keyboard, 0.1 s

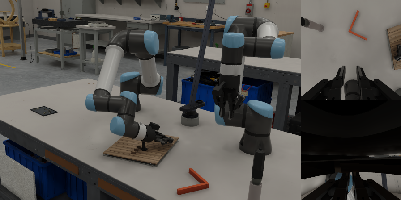R 100 649 1509, 81 39 44, -46 -4 88, 6. L 304 427 1272, 0 100 -2, -75 1 66, 28. Camera 698, 1 29 96, 100 -3 0

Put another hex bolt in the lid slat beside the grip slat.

R> f1 x6
